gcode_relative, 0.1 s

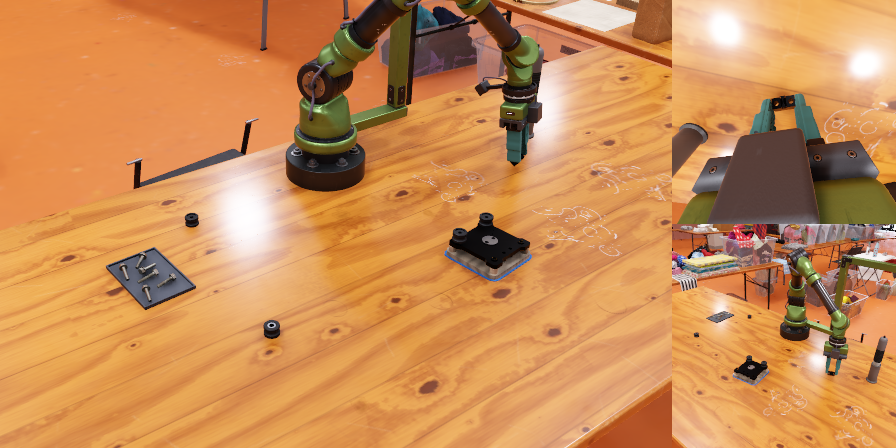R 227 344 42, 10 4 -99, 39 -92 0, 29. Camera 1199 -852 815, -68 50 -54, 59 81 1

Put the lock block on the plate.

G91 G1 X3.4 Y-3.7 Z-0.3 A0.9 B-3.4 C-1.8 S0.3
